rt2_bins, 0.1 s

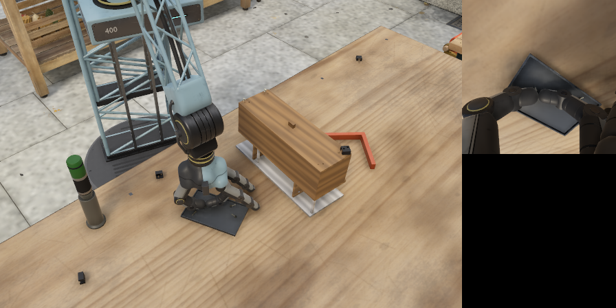R 717 25 768, -1 2 -100, 24 97 2, 0, tips 0 -13 157, 30 120 160, 0 9 159, -30 121 160. Base. Camera 1377 -184 1638, -65 28 -71, 39 92 0

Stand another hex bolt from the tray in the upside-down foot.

0 128 128 131 128 128 128 254 128 128 128 128 127 129 128 128 128 128 126 129 128 128 128
